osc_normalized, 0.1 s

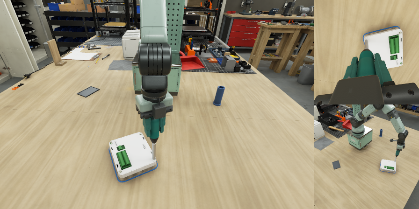R 512 8 181, 0 1 -100, 42 -91 -1, 34. Camera 887 24 534, -82 -2 -57, -4 100 2

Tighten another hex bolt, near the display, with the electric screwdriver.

[0.000, 0.000, 0.000, 0.000, 0.000, 0.000, 1.00]
